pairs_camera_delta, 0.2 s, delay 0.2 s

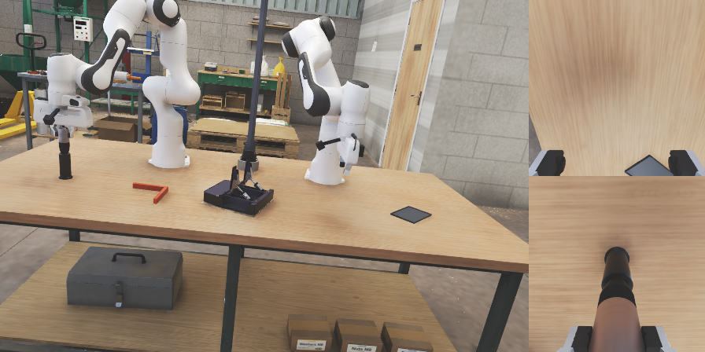R -739 -156 1436, -11 95 29, -99 -11 -1, 36. L 273 -30 1328, -10 95 30, 3 -30 95, 80. Camera 527, 10 -95 -30

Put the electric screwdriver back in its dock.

R: position x=+0 y=+1 z=+0 rotation rx=-0.1 ry=+0.0 rz=+0.0 grip=+24 | L: position x=+0 y=+0 z=+0 grip=+1
